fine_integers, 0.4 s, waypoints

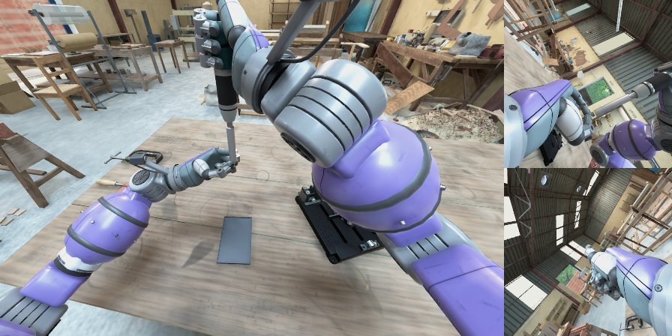R 435 162 513, 0 99 16, 99 -3 15, 0, tips 54 100 78, 22 36 60, 5 32 58, -12 29 54. L 441 96 281, -34 -91 24, -94 35 -4, 0, tips 18 -40 106, 19 -54 108, 7 -45 63, -11 -43 56. Base. Head 10 42. Camera 181 15 519, 73 13 -67, 18 -98 0
43526,16244,51258,-10209,-11917,-14055,0,5407,9956,7772,2203,3624,6032,514,3240,5804,-1164,2947,5356,44096,9590,28099,7734,-11701,10503,0,1802,-3957,10609,1888,-5402,10758,676,-4499,6337,-1074,-4283,5649,0,0,0,1777,7342

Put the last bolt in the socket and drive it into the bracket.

43485,16243,51305,-10239,-11964,-14039,0,5397,9957,7777,2188,3761,5961,501,3609,5576,-1135,3221,5137,43934,9510,28217,7869,-11473,10884,0,1836,-4334,10404,1967,-5094,10567,676,-4497,6346,-1074,-4281,5656,-6,-19,0,1775,7341
